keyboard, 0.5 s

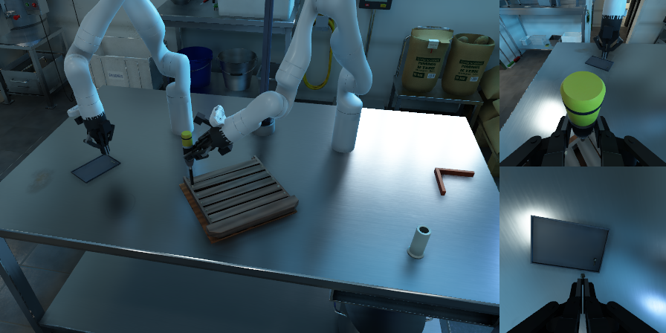R -519 826 1174, 6 100 -2, 49 -2 87, 2. L -181 734 1022, -80 59 10, 13 0 99, 31. Camera 914, 0 61 79, 100 0 0

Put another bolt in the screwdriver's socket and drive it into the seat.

R> d16 r21 s17 k4 q18 l7 x2 L> d2 f1 s2 x31
